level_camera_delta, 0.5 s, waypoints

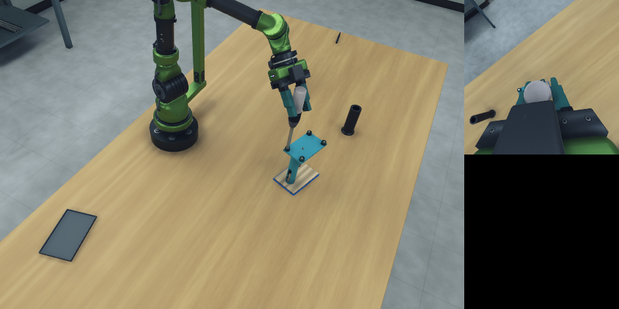R 209 655 773, 35 76 -54, -85 2 -52, 37. Camera 1724, 3 74 68, 100 -4 0

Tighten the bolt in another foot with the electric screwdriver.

R502477497500500500490
